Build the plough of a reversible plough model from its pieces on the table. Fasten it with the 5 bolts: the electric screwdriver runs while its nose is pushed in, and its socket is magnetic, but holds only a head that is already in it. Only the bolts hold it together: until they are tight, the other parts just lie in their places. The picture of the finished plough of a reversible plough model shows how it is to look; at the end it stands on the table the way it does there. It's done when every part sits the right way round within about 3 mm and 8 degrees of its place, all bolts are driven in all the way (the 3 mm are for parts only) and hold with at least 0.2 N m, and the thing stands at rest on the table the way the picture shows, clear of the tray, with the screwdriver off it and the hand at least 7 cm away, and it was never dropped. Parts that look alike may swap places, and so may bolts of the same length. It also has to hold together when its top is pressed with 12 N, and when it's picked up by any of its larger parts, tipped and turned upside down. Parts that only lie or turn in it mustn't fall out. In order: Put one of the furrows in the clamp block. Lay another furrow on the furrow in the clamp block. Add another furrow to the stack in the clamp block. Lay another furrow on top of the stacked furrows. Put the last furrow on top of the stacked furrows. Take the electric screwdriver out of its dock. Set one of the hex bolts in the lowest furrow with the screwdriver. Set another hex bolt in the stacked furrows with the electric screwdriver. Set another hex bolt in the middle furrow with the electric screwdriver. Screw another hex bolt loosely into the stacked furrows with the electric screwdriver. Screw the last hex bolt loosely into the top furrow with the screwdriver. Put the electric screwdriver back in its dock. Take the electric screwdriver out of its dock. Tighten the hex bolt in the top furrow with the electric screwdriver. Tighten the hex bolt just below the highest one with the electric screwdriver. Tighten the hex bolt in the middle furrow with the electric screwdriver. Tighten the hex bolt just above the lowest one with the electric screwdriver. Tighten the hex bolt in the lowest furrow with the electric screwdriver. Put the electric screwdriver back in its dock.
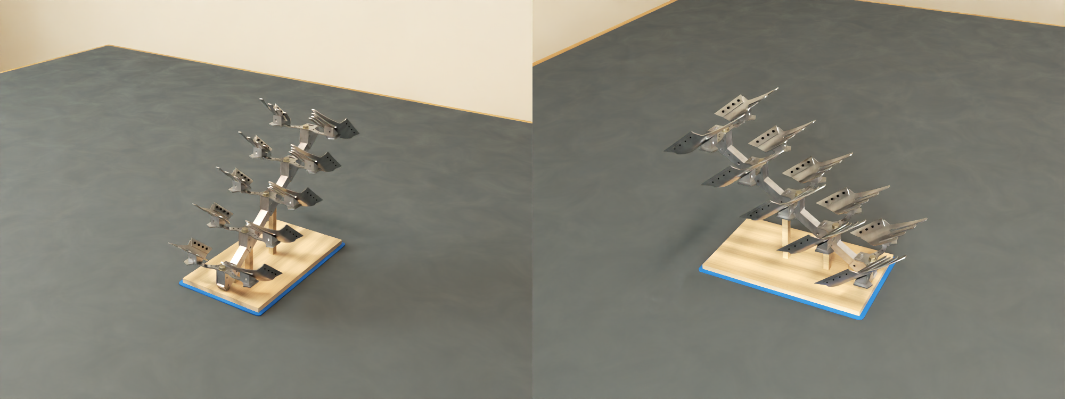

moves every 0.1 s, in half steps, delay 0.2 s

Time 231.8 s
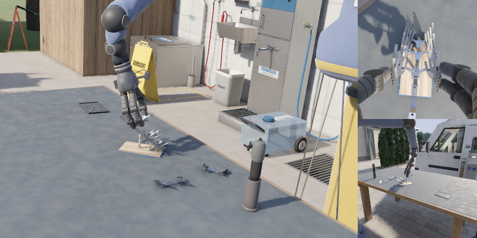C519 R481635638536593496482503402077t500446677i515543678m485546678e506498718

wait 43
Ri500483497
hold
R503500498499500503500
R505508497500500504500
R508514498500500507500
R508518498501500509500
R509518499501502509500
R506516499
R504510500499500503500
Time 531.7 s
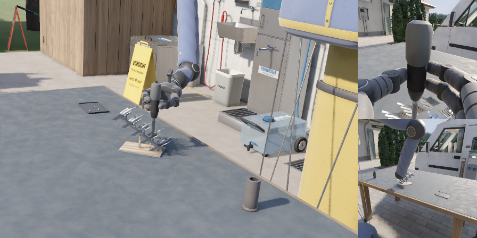C519 R494622638471511405404501529025t500475676i515522677m485522677e516520780

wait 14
Rm500486495
hold
hold
hold
hold
hold
hold
hold
hold
hold
hold
hold
hold
R504502500
R515502498502500511500
R526500496503500521500
R534502494508500528500
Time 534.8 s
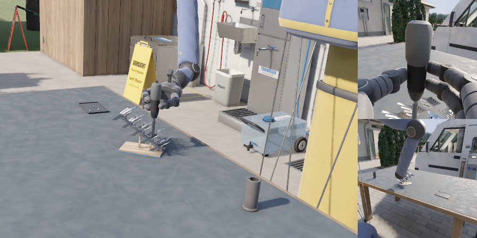C519 R495622638470511405404498529025t500475676i515522677m485522677e516520780

R536504494507500531500
R536506494505500532500
R535508493506500529500e501526486
R531508493507500526500
R525508494505500523500
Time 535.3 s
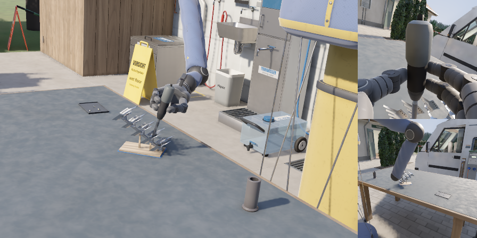C519 R503623636468508406409470529025t500475676i515522677m485522677e517525778

R517506497
R508500498500500504500i500482493
R504496500
R504492500
R506488499
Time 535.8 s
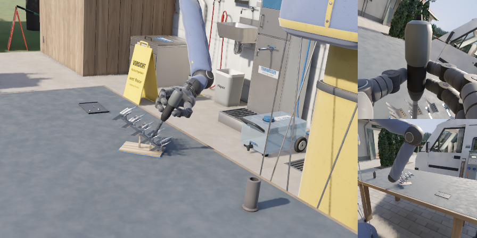C519 R507624636467507406413460528025t500475676i515522677m485522677e518528777

R510480497
R511474496
R512474497
R508482498
R504490500
